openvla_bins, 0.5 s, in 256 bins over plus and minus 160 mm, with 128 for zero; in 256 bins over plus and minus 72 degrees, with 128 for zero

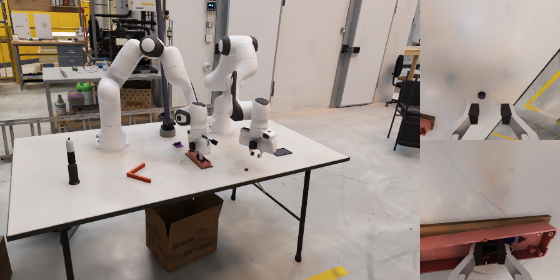R -57 87 1718, 0 97 24, 47 21 -85, 18. L 235 73 1645, -5 93 37, 79 26 -55, 30. Camera 746, 5 -93 -37

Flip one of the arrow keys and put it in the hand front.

128 128 128 128 128 129 106 128 128 128 128 128 128 94
